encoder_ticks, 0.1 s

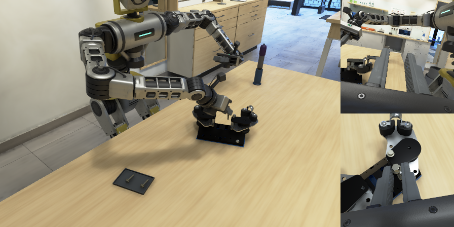R joints 81 35 -92 87 -70 38 -50, 538 -13 143, 22 73 -64, 97 -13 18, 13. L joints 43 87 -83 93 12 94 -131, 299 312 205, 0 -96 26, -100 -1 -4, 24. Torso joints 362. Base. Camera 919 -796 638, -55 66 -51, 77 64 0
2974,2450,1003,3037,1251,2483,1480,13,2541,3042,1109,3101,2180,3122,552,24,362,0,0,2048

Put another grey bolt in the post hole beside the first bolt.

2919,2406,1045,2996,1284,2419,1443,0,2539,3040,1108,3099,2179,3123,551,24,363,0,0,2048
